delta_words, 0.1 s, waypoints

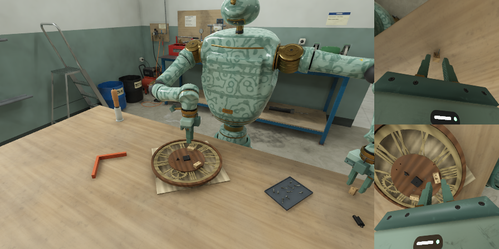R 6 485 741, 1 100 0, 30 0 95, 23. L 596 536 502, 0 100 0, 36 0 -93, 30. Base. Camera 578, -1 49 87, 100 1 0

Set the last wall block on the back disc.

R right 0 tipaway 0 L down 6 B500500500
